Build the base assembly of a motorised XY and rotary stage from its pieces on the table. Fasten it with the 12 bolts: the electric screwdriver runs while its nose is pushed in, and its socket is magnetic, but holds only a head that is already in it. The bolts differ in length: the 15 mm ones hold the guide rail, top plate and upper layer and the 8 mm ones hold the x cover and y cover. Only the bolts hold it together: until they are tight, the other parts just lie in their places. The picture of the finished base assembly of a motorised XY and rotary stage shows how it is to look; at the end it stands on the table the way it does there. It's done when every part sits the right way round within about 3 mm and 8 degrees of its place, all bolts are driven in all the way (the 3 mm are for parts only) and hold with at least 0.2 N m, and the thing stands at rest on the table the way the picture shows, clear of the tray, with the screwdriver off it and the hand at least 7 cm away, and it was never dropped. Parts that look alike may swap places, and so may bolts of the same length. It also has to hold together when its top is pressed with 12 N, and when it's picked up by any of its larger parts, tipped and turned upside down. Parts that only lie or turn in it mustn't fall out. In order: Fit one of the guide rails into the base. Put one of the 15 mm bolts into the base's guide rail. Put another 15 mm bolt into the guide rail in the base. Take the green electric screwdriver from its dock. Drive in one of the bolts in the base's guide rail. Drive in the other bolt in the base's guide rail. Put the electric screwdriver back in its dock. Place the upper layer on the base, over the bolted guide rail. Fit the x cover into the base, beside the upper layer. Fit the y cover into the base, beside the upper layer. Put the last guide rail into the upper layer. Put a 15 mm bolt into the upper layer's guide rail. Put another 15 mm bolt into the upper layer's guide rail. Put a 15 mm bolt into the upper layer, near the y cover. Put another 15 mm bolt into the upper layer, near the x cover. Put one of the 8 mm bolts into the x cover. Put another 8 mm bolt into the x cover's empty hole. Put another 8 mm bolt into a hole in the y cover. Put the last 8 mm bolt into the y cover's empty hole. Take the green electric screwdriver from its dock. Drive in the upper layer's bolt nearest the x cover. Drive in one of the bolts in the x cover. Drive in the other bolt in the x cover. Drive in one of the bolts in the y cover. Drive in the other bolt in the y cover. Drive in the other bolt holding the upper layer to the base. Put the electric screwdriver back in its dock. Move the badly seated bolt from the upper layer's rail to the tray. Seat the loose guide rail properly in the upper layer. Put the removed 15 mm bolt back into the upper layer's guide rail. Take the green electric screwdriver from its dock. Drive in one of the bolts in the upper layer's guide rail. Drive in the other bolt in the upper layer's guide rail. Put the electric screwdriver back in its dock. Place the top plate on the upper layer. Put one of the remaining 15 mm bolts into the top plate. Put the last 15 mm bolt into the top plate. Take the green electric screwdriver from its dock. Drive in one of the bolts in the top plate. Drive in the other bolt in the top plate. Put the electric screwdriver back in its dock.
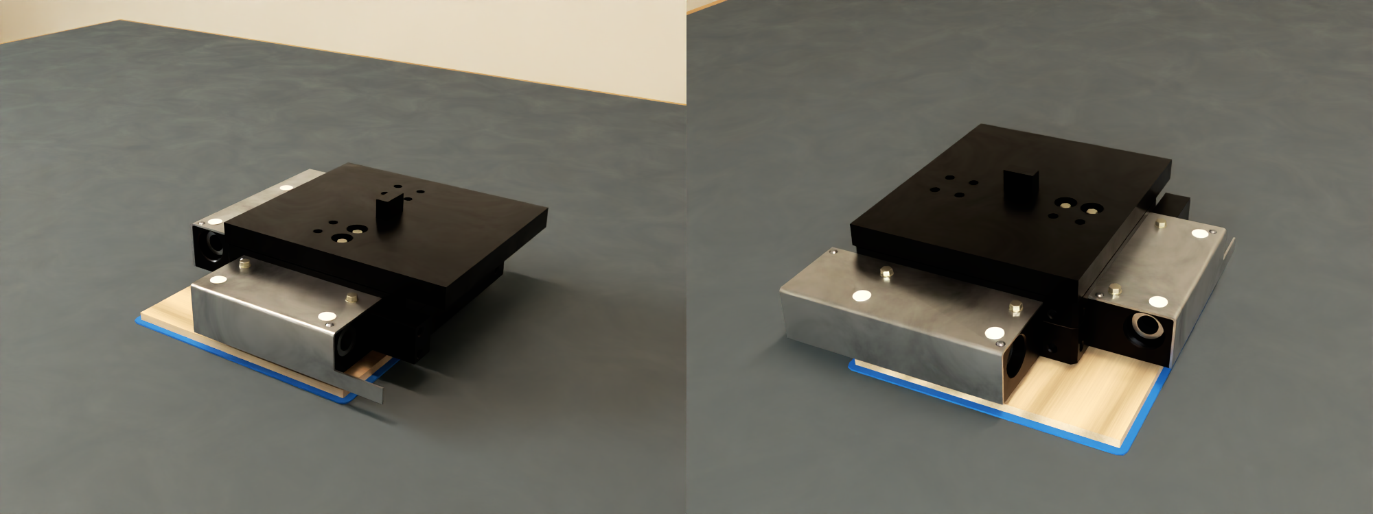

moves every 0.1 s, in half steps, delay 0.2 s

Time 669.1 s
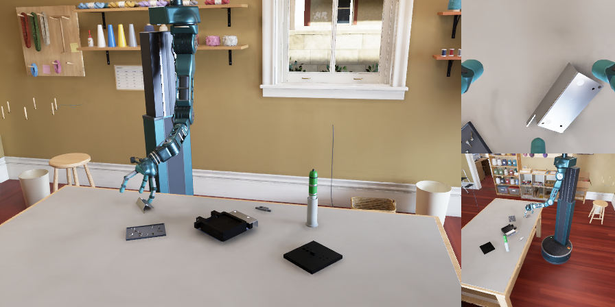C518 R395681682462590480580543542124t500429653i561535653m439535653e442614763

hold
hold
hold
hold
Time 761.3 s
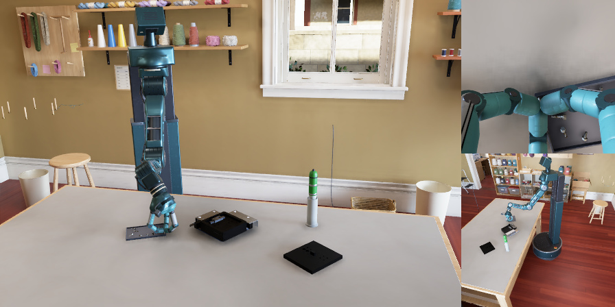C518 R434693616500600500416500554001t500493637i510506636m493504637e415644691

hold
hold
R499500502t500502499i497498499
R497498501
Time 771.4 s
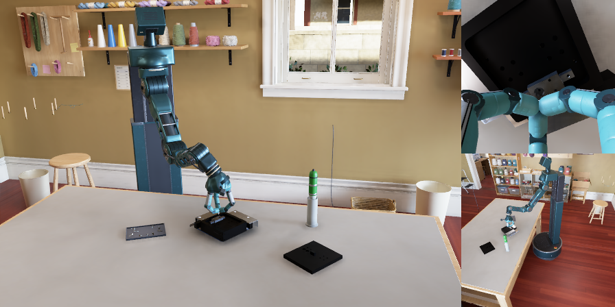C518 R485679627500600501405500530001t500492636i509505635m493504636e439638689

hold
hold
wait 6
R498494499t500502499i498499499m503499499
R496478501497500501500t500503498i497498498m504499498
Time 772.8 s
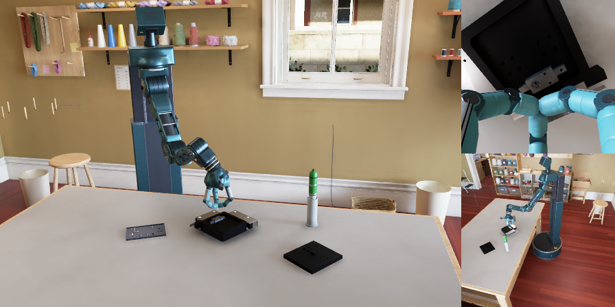C518 R483673627500600499405500531001t500492636i509505635m493504636e439637689

R390520496500524500500m504499498
R391522494502524501500m504499498
R391522494502524501500m504499498
R391520494500522500500m504499497
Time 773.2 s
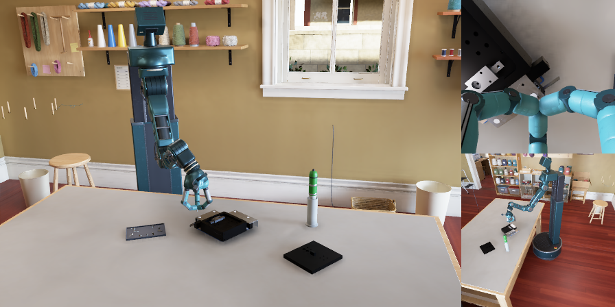C518 R462676626500600499411500546001t500492636i509505635m493504636e429643692

R390522496499522502500m504499497
R390522496499524502500m504499497
R392522496499524502500m504499498
R394520497500522500500m504499498
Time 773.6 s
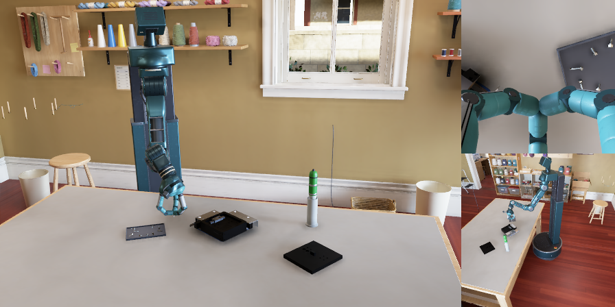C518 R439681625500600500420500560001t500492636i509505635m493504636e419647696

R404522496502520501500m504499498
R427526497501516503500m504499498
R453532497499510502500m504499498
R477536499m504499497
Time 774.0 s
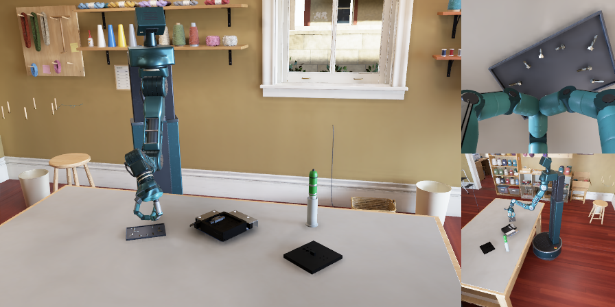C518 R418685624500600500430500572001t500492636i509505635m493504636e411649699

R491536501m504499497
R499522502m504499498
Rm504499498
Rm504499498
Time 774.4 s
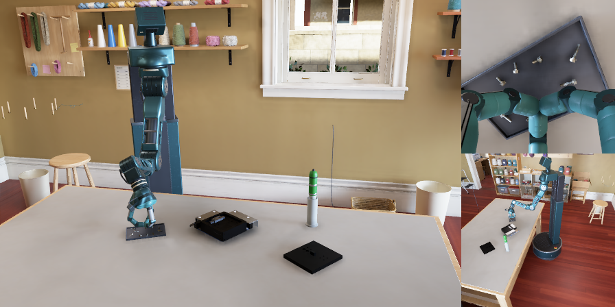C518 R414692624500600500432500574001t500492636i509505635m493504636e409650701

Rm504499498
Rm504499498
Rm504499497
Rm504499497
Rm504499498
Rm504499498
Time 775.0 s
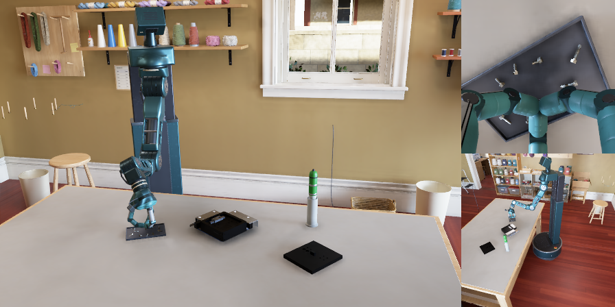C518 R414692624500600500432500574001t500492636i509505635m493504636e409650701

Rm504499498
Rm504499498
Rm504499497
Rm504499497
Rm504499498
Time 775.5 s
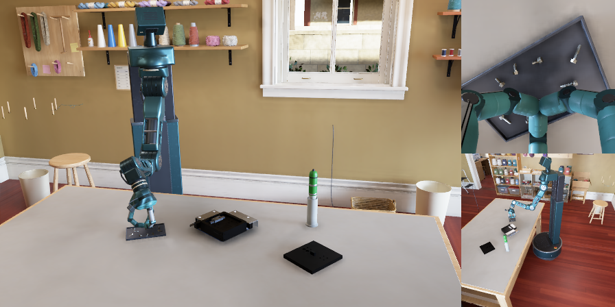C518 R414692624500600500432500574001t500492636i509505635m493504636e409650701

R501504498m504499498
R501506498m504499498
Rm504499498
R500502500m504499498
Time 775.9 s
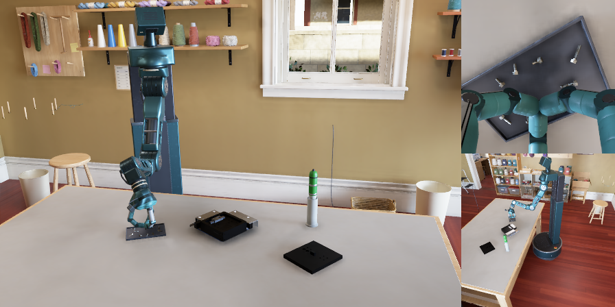C518 R414692624500600500432500574001t500492636i509505635m493504636e409650701

Rm504499498
Rm504499497
Rm504499498
Rm504499498
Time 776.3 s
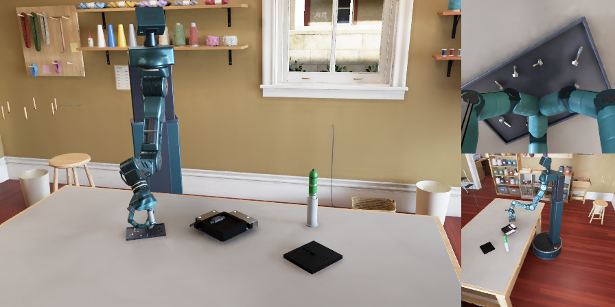C518 R414693624500600500432500574001t500492636i509505635m493504636e409650701

Rm504499498
Rt500501499i498499499m502500499
Rt500499500i501500500m499500500
hold
Rt500498500i502501500m498501500
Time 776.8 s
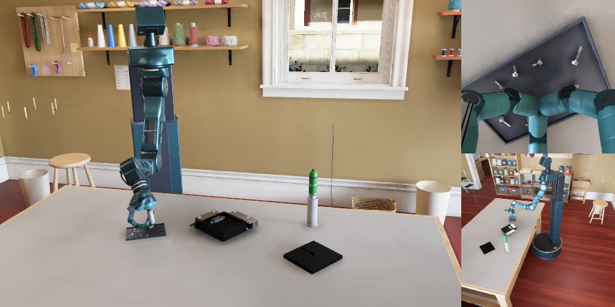C518 R414693624500600500432500574001t500492636i509505635m493504636e409650701

Rt500497500i503502500m497502500
Rt500494500i504503500m495503500
Ri503502501
Ri501500501
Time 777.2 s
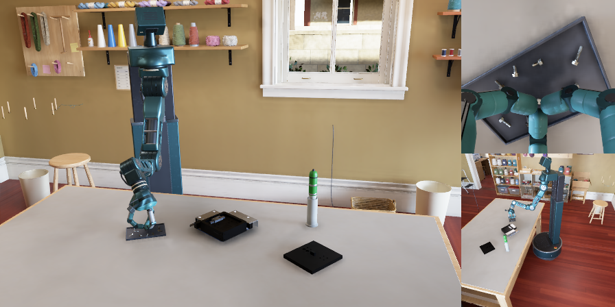C518 R414693624500600500432500574006t500489636i511506635m491505636e409650701

hold
Rt500498500i501500500m498501500
R500498500i501501500
R500494500
